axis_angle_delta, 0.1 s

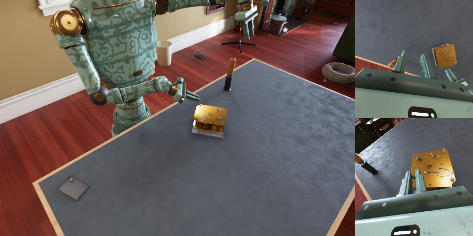R 412 173 159, 62 67 -41, 71 -70 -8, 11. L 485 438 442, 30 14 -94, 10 -99 -12, 33. Base. Camera 1026 -527 866, -54 50 -68, 68 74 0

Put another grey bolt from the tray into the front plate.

right position: 0.0 2.1 -1.0; rotation: -0.20 -0.91 0.36 4.5; gripper: 0.0
left position: 0.0 0.0 0.0
